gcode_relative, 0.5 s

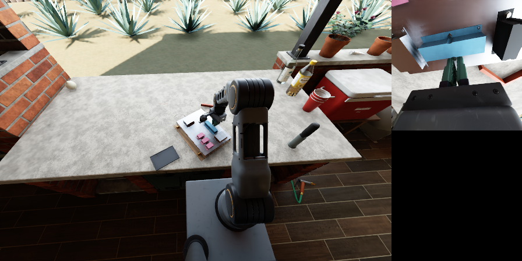R 536 -3 63, -2 3 -100, 85 52 0, 6. Base. Head -4 54. Camera 13 162 716, 59 -4 -81, -7 -100 0

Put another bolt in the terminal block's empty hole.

G91 G1 X-2.5 Y2.5 Z-3.7 A0.0 B0.0 C0.0 S0.4
